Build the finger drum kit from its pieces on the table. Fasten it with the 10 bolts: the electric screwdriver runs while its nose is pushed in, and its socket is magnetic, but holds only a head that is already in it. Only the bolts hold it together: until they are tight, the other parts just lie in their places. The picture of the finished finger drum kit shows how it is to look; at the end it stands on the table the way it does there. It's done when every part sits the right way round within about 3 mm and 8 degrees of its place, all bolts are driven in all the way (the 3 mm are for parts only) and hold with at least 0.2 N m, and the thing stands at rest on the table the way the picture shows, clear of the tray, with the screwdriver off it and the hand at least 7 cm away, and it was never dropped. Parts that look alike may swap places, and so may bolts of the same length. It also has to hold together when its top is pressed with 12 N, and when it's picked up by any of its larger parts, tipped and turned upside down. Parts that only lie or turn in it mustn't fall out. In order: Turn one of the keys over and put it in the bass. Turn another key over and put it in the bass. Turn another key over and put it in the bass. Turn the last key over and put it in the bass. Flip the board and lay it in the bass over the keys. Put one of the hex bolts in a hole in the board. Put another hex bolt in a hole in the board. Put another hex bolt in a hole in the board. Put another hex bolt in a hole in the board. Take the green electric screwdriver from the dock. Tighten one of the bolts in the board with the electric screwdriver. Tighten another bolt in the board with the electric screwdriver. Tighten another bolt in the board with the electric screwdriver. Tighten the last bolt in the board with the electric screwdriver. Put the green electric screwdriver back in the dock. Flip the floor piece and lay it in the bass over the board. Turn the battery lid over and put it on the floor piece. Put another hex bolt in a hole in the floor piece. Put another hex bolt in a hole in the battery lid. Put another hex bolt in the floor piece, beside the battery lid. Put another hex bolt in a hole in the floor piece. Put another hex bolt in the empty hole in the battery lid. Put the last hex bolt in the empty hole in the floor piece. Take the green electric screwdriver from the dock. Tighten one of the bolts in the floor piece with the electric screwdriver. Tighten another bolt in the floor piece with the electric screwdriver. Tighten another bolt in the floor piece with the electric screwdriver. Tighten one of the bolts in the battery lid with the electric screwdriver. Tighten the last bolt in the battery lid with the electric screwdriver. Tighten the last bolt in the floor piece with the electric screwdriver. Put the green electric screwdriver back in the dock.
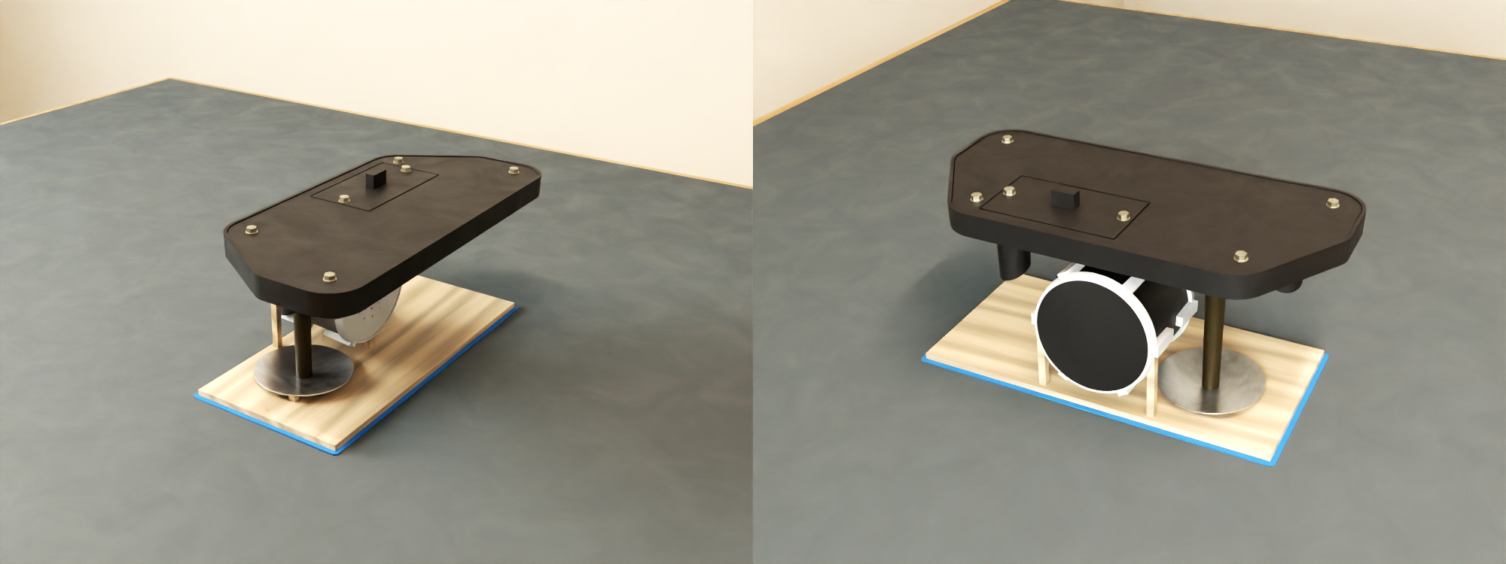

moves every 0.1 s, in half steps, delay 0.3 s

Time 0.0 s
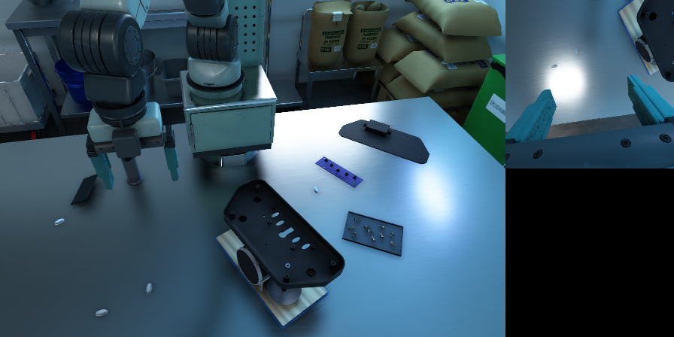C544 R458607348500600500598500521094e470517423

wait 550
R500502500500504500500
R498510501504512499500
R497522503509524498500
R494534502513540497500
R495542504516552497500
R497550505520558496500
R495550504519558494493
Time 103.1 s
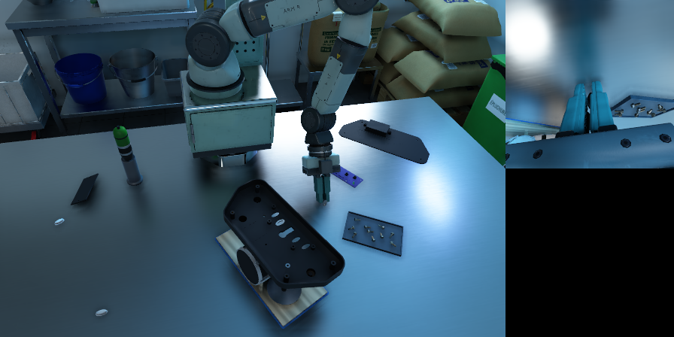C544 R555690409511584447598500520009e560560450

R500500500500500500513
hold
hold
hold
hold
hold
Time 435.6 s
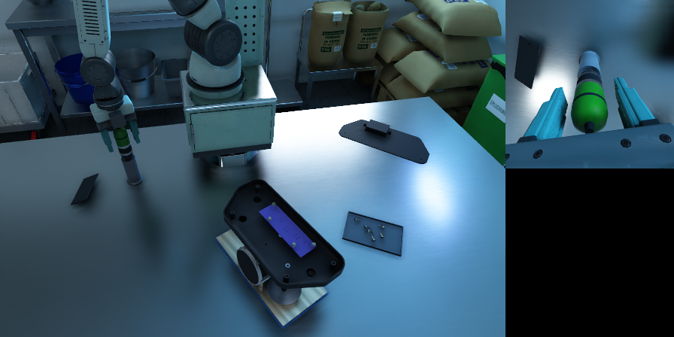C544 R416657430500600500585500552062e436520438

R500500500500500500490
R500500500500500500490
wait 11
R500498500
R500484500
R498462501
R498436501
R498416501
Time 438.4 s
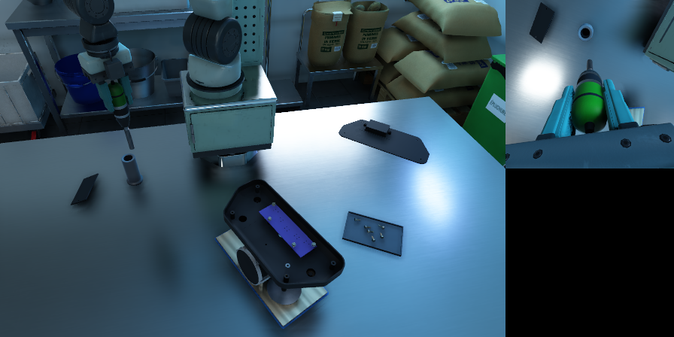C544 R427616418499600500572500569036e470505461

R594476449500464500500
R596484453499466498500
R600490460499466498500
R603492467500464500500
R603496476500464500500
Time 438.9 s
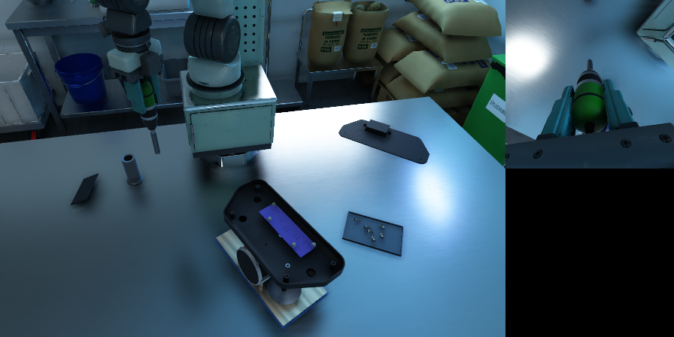C544 R449607403499600500547500588036e476505466

R602502479500462497500
R602510481500460497500
R605516484500460500500
R602520481500462500500
R601524477500462497500
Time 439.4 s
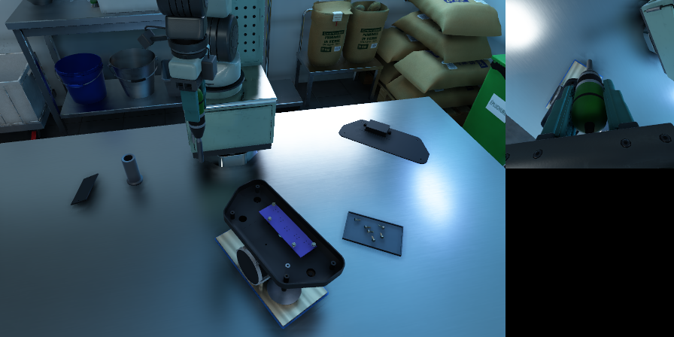C544 R477606395500600500514500599036e478505465

R598530470500462497500
R588534465499462498500
R584536463500464500500
R572534465500470500500
R550532476499480498500
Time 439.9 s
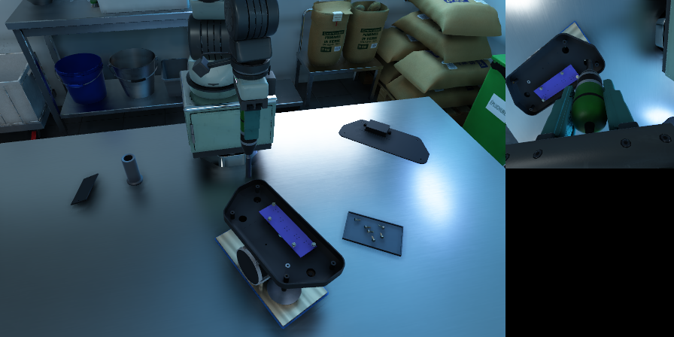C544 R504613389500600500477500597036e480506452

R528524487499490498500
R512512495
hold
hold
hold
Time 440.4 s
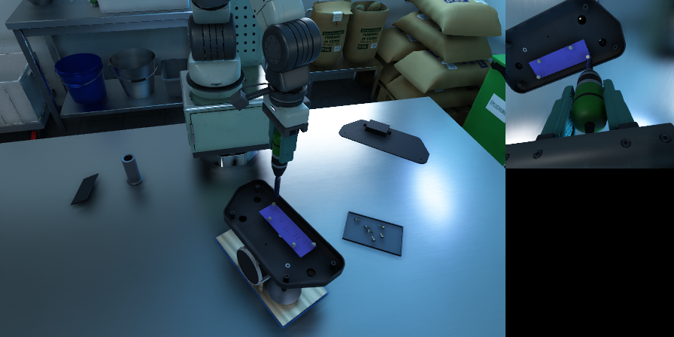C544 R519622382500600500458500591036e485511436

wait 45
R500500500
R497508497
R495514497
R495516497
R496514498
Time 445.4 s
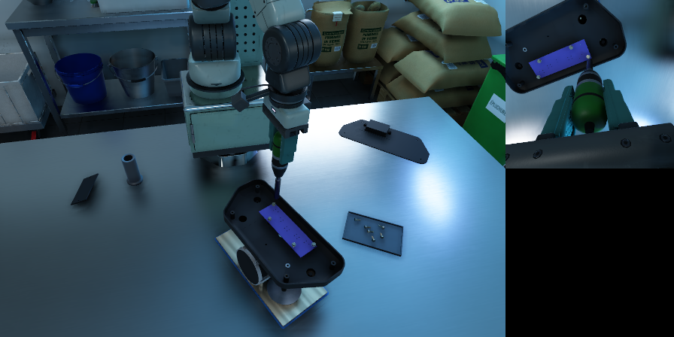C544 R518622382500600500458500591036e485511435

R497508500
hold
hold
hold
hold
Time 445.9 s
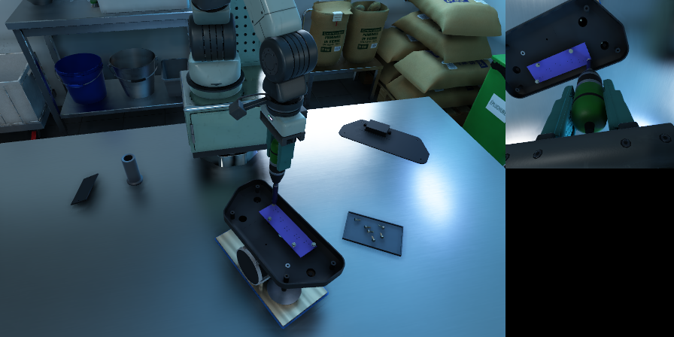C544 R517626382500600500458500591036e485512433

hold
R500502500
R500506500
R500510500
R500510500
R501508502
hold
R500508503
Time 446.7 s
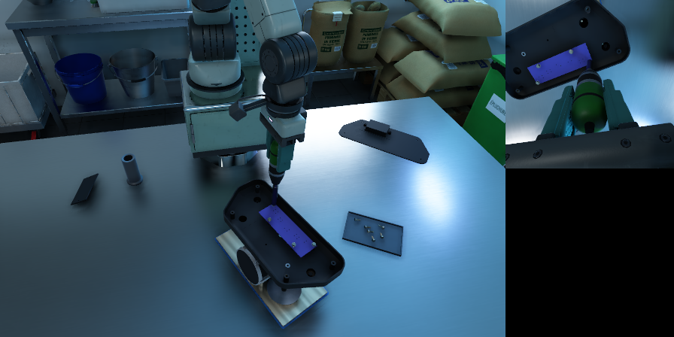C544 R517627381500600499458501591036e485512432

hold
R500508503
R501508502501500502500
hold
R500508503
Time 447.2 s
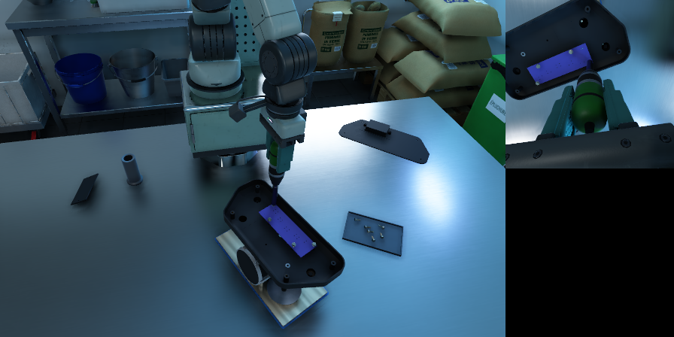C544 R517627381500600499458501591036e485512432

R500510503502500499500
hold
hold
hold
hold
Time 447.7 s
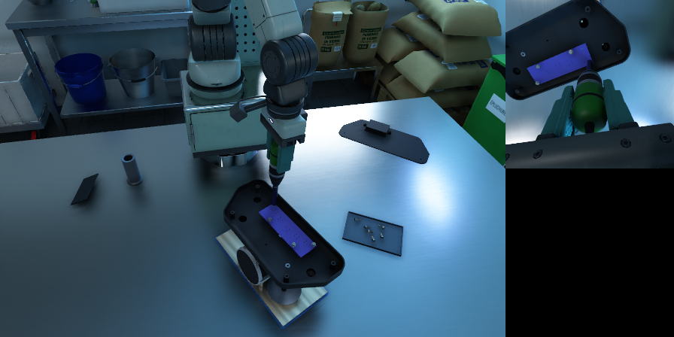C544 R517627381499600499458501591036e486513432

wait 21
Re488504486
hold
R498504501
R500498503
R504484505
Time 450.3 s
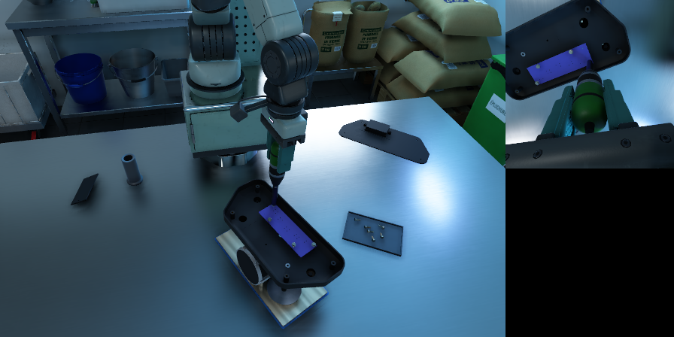C544 R517627381499600499458501591036e485513431

R508464506
R508462504
R504482502
hold
hold
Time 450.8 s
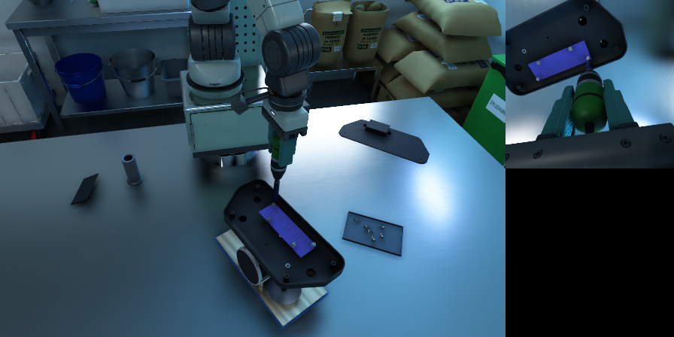C544 R518622382499600500458500591036e484512434

hold
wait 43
R499506496
R494514490
R491518484
R490516482
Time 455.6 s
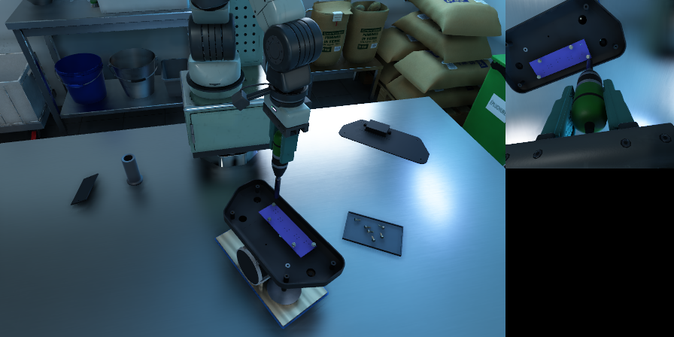C544 R519622382499600500458500591036e484511435

R491514487
R496512493
R500506500
R502500506
R502496506
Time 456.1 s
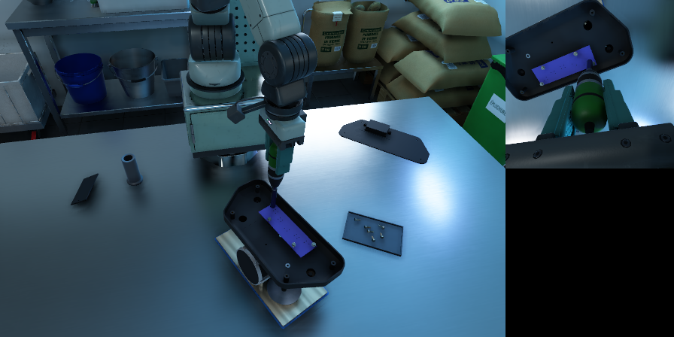C544 R516626379499600500458500591036e483513430

hold
R500496500
hold
hold
hold
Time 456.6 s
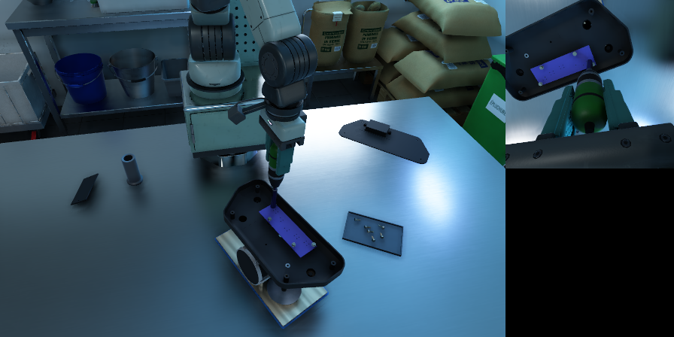C544 R517627379499600500458500591036e484513430

hold
hold
R500496500
R500488500
R501480502
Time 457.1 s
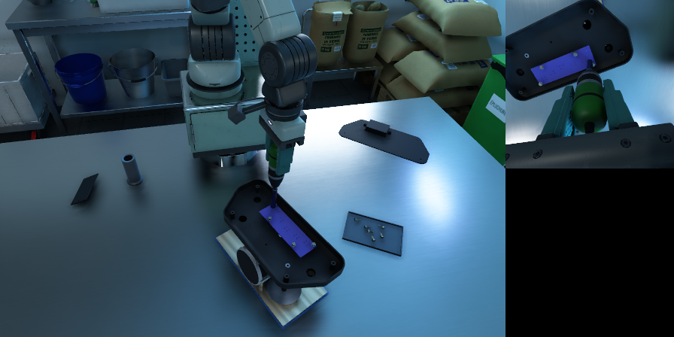C544 R517627379499600500458500591036e484513430

R508470512
R513470518
R509486513
R504502507
hold
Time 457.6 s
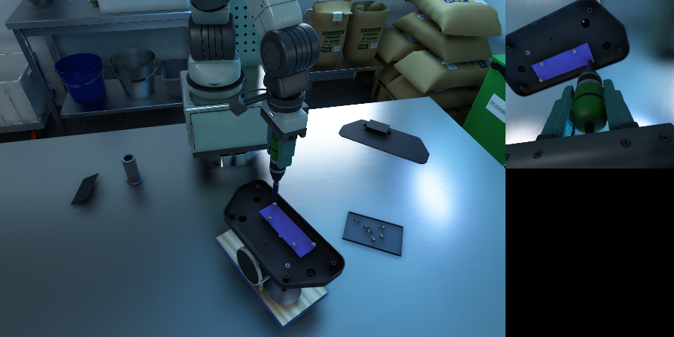C544 R517623380499600500458500591036e483512433

hold
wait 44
R499504498
R496512498
R496518498
R496516498
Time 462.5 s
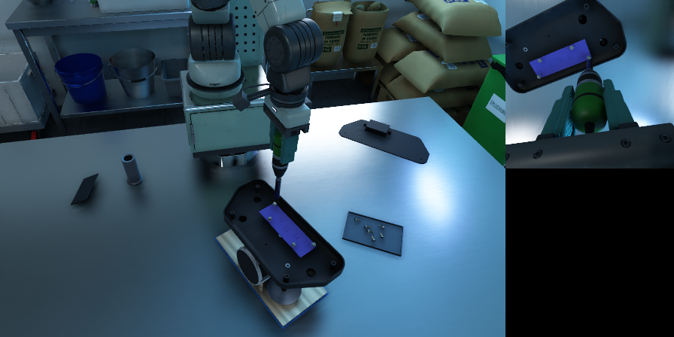C544 R519622382499600500458500591036e484511435

R497510500
hold
hold
R500498500
hold
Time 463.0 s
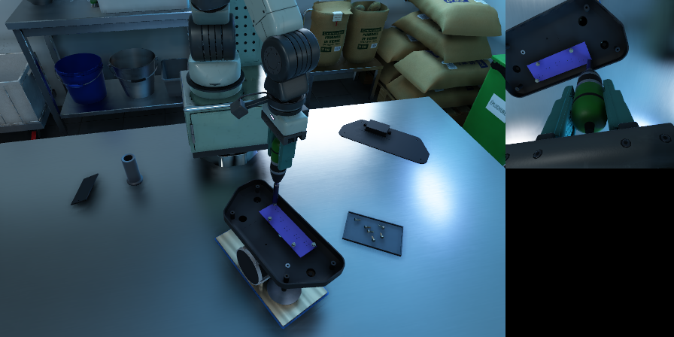C544 R518625382499600500458500591036e484512432

hold
R500500500
R500504500
R500508500
R500510500
R498510501
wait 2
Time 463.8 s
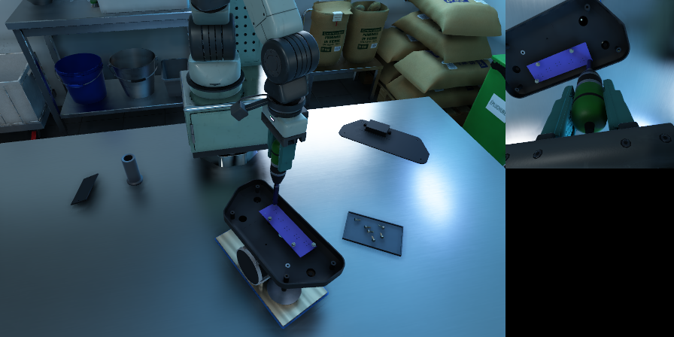C544 R518627382500600499458500591036e484513431

R498508501
hold
R498508501
R497508500
hold
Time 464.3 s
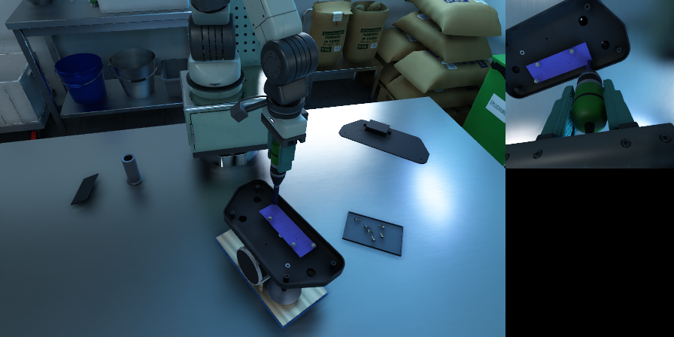C544 R518627382500600500458500591036e484513431

R496508501
R497510503
hold
hold
R497508500
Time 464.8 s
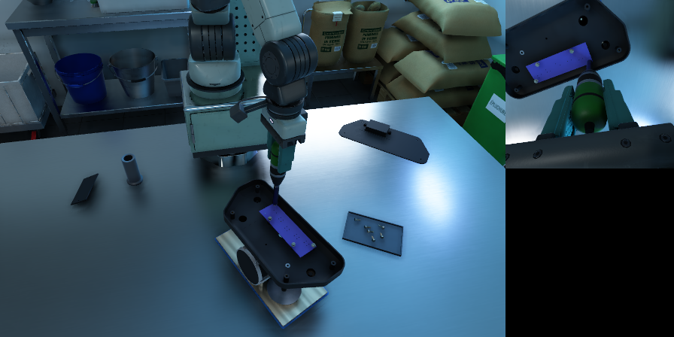C544 R518627382500600500458500591036e484513431

hold
hold
R498510501
hold
hold
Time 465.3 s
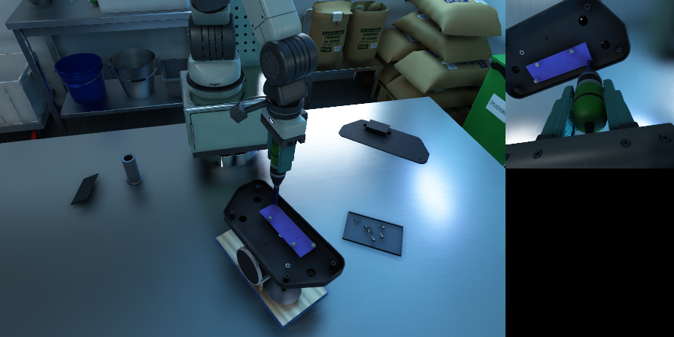C544 R518627382500600500458500591036e484513431

hold
hold
R496508501
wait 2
R498510501
hold
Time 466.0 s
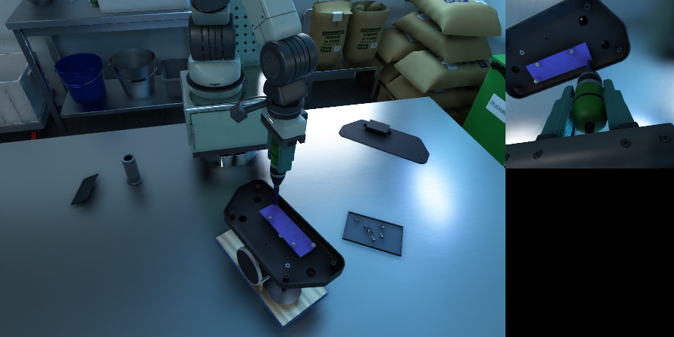C544 R518627382500600500458500591036e484513431

hold
hold
hold
hold
R496508501
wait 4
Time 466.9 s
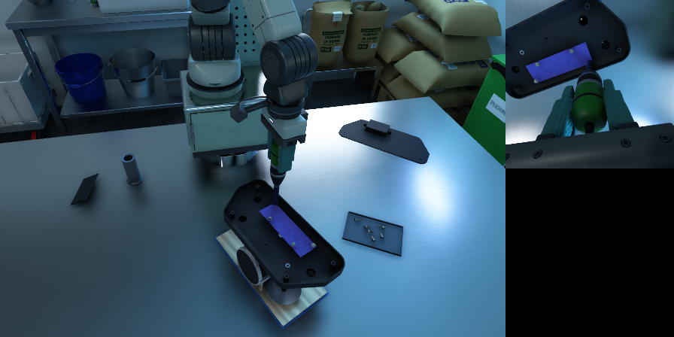C544 R518627382500600500458500591036e484513431

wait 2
R498506501
R498500501
R498488501
R503472503
R505462503
R507472502
R506492500
